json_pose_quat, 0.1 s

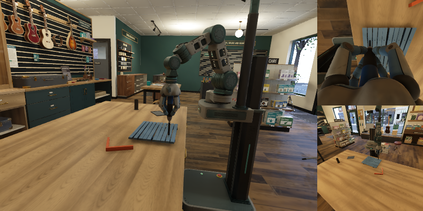R 356 337 171, 0 0 -100, 69 -73 0, 25, tips 0 -23 156, 22 0 156, 0 21 156, -22 0 156. Base. Camera 289 1224 398, 14 -97 -21, -99 -15 4
{"arm": {"position": [0.356, 0.337, 0.171], "rotation": [0.001, -0.929, -0.370, 0.002], "gripper": 0.025, "thumb": [0.000, -0.023, 0.156], "index": [0.022, 0.000, 0.156], "middle": [0.000, 0.021, 0.156], "ring": [-0.022, 0.000, 0.156]}, "base": [0.000, 0.000, 0.000]}

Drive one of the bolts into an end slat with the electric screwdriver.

{"arm": {"position": [0.356, 0.337, 0.169], "gripper": 0.010, "thumb": [0.000, -0.009, 0.149], "index": [-0.005, 0.000, 0.140], "middle": [0.000, -0.004, 0.141], "ring": [0.005, 0.001, 0.139]}}
